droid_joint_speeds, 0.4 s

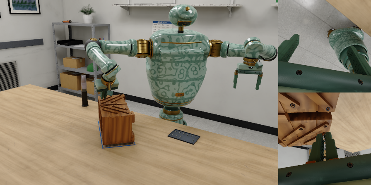R joints 121 74 -124 99 -140 144 -54, 341 -486 209, -54 -18 -82, 34 -94 -2, 6. L joints 97 53 -76 112 140 -128 85, 454 249 273, -1 0 -100, -34 -94 0, 100. Torso joints 300. Base. Camera 1534 -492 626, -94 15 -32, 16 99 2

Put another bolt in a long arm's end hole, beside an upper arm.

[-0.10, 0.01, 0.04, -0.01, 0.04, -0.11, 0.08, 1.00, 0.00, 0.00, 0.00, 0.00, 0.00, 0.00, 0.00, 0.09, 0.000, 0.000, 0.000, 0.000]
